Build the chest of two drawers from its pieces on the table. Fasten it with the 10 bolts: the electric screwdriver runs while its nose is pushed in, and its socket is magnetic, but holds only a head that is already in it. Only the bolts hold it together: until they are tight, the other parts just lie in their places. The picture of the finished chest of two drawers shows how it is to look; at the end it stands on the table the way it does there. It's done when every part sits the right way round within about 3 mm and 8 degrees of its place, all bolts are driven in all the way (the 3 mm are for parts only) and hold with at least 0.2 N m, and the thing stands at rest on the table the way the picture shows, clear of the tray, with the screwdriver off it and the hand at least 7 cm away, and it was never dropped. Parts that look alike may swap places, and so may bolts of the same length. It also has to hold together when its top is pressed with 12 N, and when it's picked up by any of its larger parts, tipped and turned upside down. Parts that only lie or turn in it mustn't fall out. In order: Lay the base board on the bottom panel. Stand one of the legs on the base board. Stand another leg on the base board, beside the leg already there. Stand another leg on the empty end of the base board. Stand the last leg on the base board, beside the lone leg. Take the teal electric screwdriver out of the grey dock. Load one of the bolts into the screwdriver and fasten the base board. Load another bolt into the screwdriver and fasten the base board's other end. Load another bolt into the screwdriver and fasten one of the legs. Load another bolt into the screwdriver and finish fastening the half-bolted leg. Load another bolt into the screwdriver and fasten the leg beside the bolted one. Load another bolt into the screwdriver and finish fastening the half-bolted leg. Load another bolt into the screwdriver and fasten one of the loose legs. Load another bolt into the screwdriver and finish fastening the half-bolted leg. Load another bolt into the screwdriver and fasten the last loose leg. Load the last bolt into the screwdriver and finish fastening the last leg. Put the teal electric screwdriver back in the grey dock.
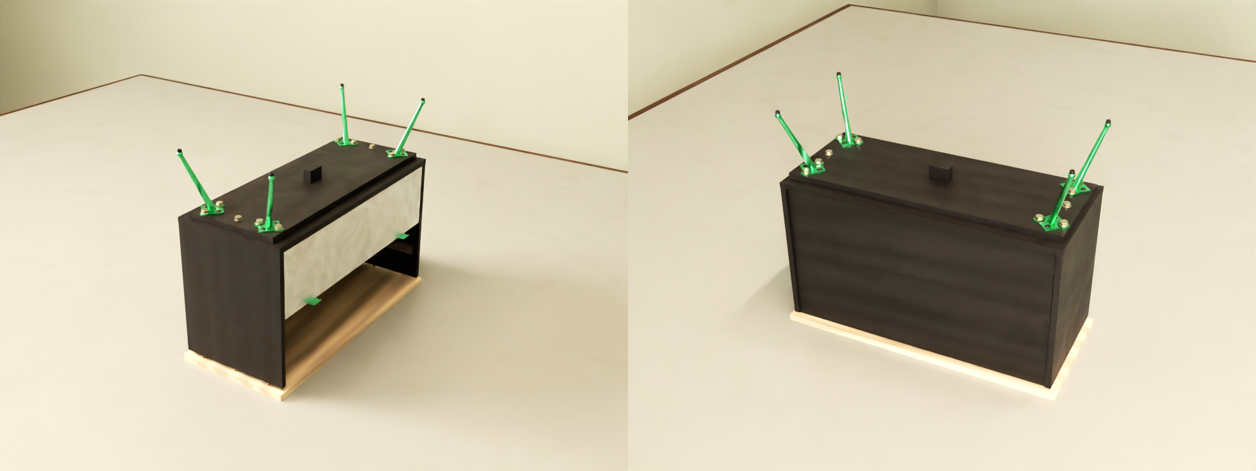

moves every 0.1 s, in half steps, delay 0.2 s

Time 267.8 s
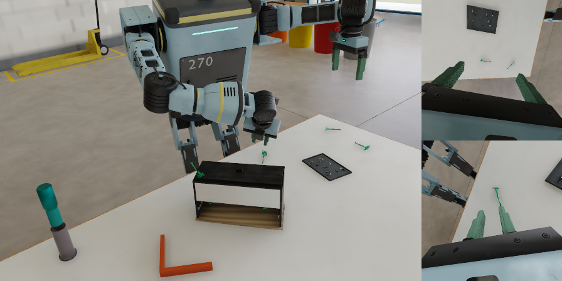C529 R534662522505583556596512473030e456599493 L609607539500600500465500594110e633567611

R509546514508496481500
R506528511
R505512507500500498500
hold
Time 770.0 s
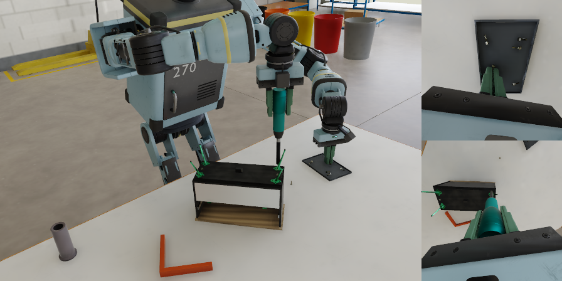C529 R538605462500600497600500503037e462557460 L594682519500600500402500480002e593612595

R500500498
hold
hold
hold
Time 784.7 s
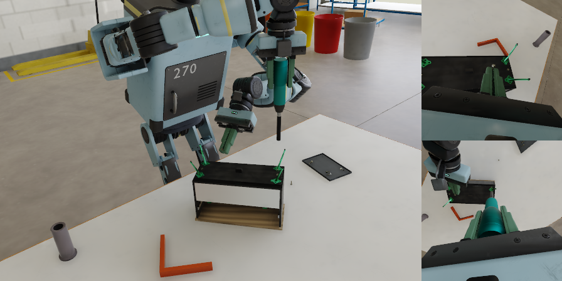C529 R538585461500600498600500503037e463547464 L503632468460560431414501550002e572621563

R499492504503500497500 L589498533508518493500
R495494505508500491500 L597504535509518494500e565452551
R492496509512500484500 L598504537510518492500
R489498512515500479500 L594502539510520492500
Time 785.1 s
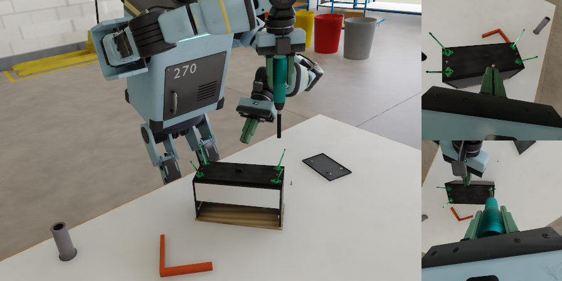C529 R538583462503600500600497503037e461547463 L521631476456566439420502560002e586613573

R488504516518500475500 L590502540510520492500
R490506516520500476500 L588502537509520494500
R491506514520500476500 L586504537509520494500
R492508517520500474500 L583500534508518493500
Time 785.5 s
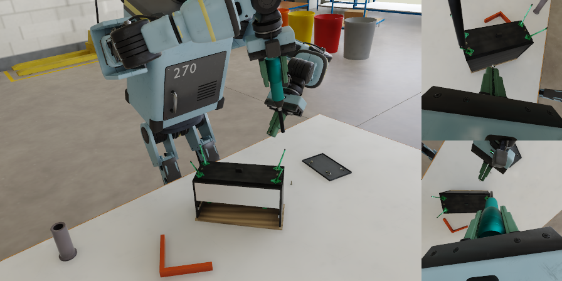C529 R536584465521597512598479501037e451553456 L541631485452573451430502572002e594605583

R492510519520500474500 L577498531507516495500
R490514518520498476500 L559498523505514497500
R492516519520498476500 L540498515503508497500
R496520520517500477500 L519500508502504498500
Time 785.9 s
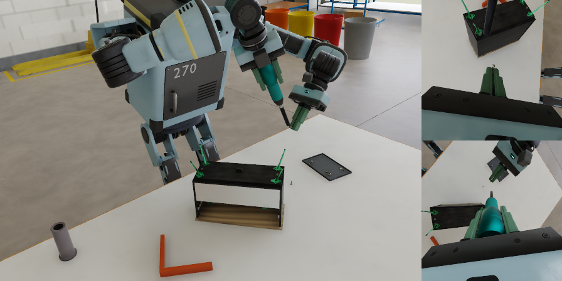C529 R534587469539588526592460497037e440562451 L557631491449576461440500580002e598601588

R500524520514500481500
R506528518511500488500
R513528515508500493500
R516522512e504510501
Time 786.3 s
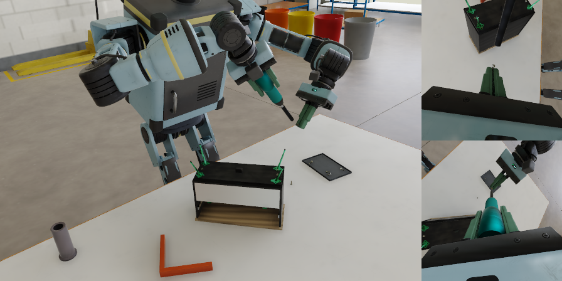C529 R534592473551579535585449492037e433571449 L560631492448577462441500581002e598601588

R512514509
R505506503
hold
L500498500
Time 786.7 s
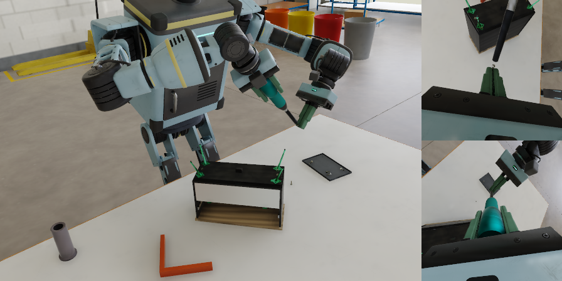C529 R537596475551578536585448492037e434573450 L560631492448577462441500581002e598601588

R500498500500500498500
hold
hold
hold
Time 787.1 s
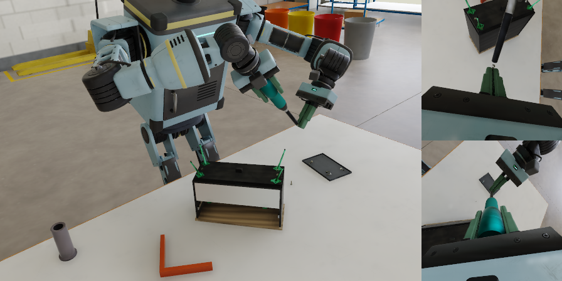C529 R537596475552577536585447492037e434573450 L560630492448577462441500581002e598601588

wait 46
R502502502
R503508505
R503508505
R503504503502502500500
R502502502507510506500
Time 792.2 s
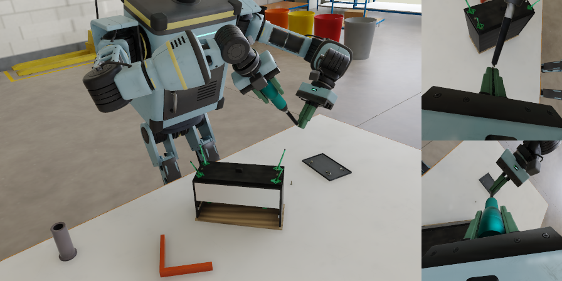C529 R538597476552577536584447492037e434574450 L560630492448577462441500581002e598601588

R500504502512518509500
R498502502516524512500
R498502500517526514500
R500500498519528514500
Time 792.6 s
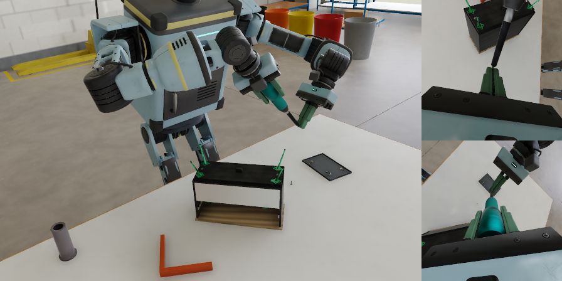C529 R538598476552577537585453477037e434574450 L560631492449577463441500581002e598601588

R502500498519528514500
R502498502517528514500
R499498506517530514500
R497498505521532515500
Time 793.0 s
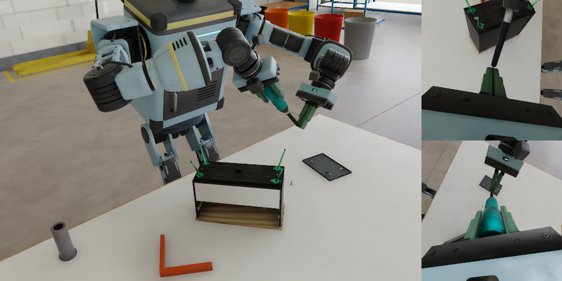C529 R538598476552577537582467454037e435573450 L560631492449577462441500581002e598601588

R495500503525534516500
R498500502529538518500
R498498502530542521500e498484500 L500500500
R500498502532546523500
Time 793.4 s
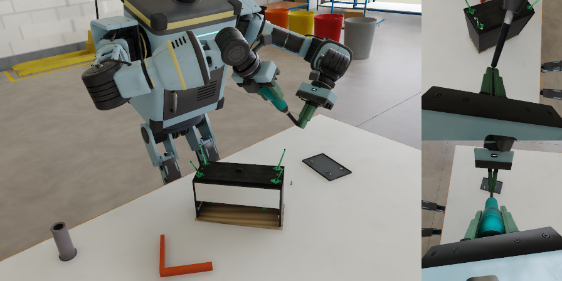C529 R537598477552577537569487429037e433572450 L560630492448577463441500581002e598601588

R500496502532546523500
R500498502532544521500
R500498502532544521500
R500498502532546521500
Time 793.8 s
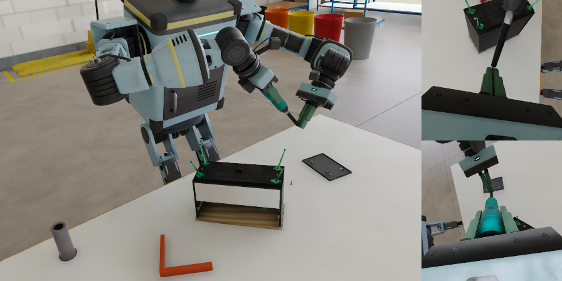C529 R537598477552577537540516410037e433569450 L560630492448577463441500581002e598601588

R500498502532546523500
R499498504532548523500
R500498502534548524500
R500498502534548524500
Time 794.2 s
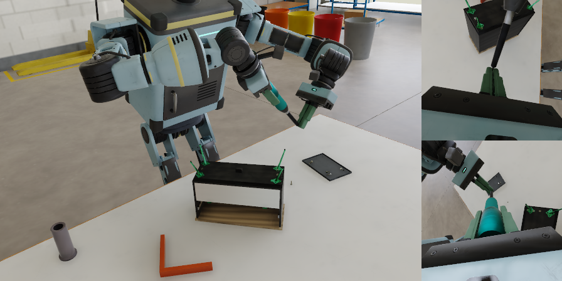C529 R537598477552577537502541409037e433567450 L560631492448577463441500581002e598601588

R500498502532544521500
R500498502520526512500
R500498502507508504500
hold
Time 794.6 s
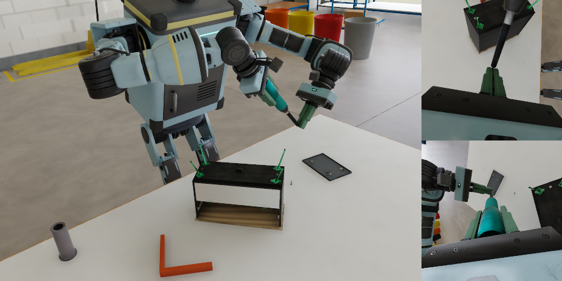C529 R537598477552577537470557424037e433565450 L560630492448577463441500581001e598601588

hold
hold
hold
hold
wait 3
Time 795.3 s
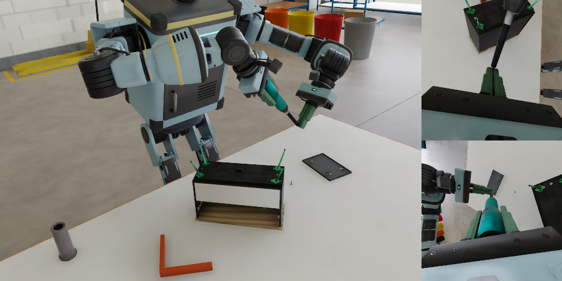C529 R537598477552577537469557424037e433565450 L560630492448577463441500581001e598601588

hold
hold
hold
hold
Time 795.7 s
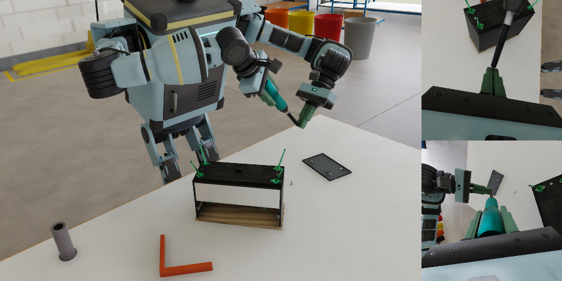C529 R538598477552577537469557424037e433565450 L560630492448577462441500581001e598601588

hold
hold
hold
hold
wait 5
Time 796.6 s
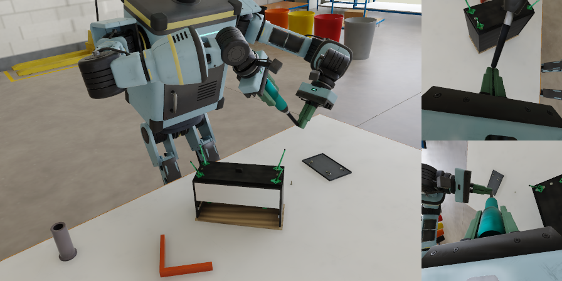C529 R538598478552577537469557424037e433565450 L560630492448577462441500581001e598601588

hold
hold
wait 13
L500502500500500500514
L500502500500500500511
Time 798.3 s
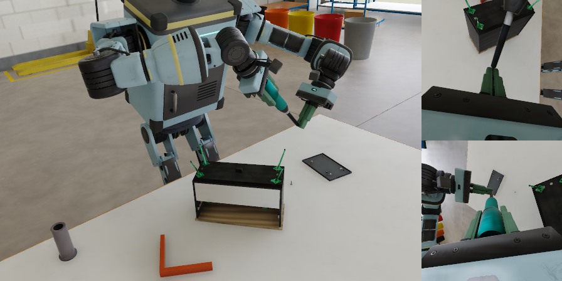C529 R538598478552577537469557424037e433565450 L560630492448577462441500581001e598601588

hold
hold
hold
R497492497 L503496505500502498500
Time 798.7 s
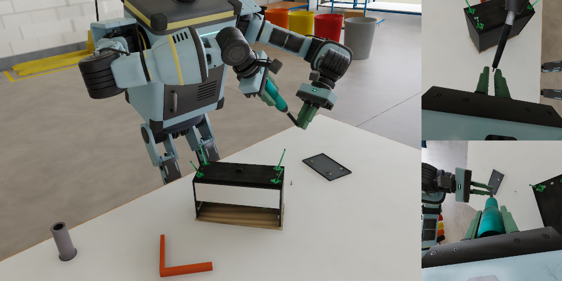C529 R537598478552577537470557424037e433565450 L560631492448577462441500581012e598601588

R493486492 L509494508499504496500
R489478483497502503500 L520502510494512489500
R485472474494502507500 L532514513492524480488
R483470466491500512500 L544534514488538469500
